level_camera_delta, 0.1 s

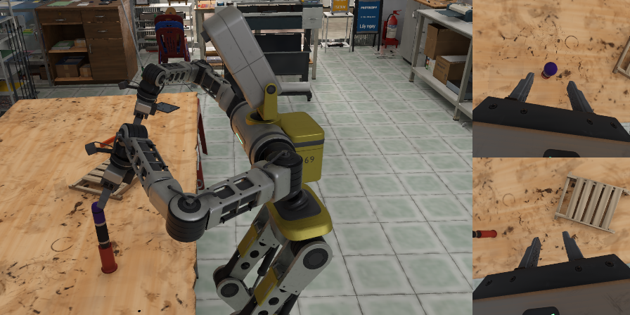R -364 616 1373, -42 91 -6, -13 0 99, 44. L -367 647 1003, -47 88 5, 10 0 100, 66. Base. Camera 1664, -1 47 88, 100 2 0

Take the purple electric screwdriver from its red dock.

R500500500 L500501500 B500500500
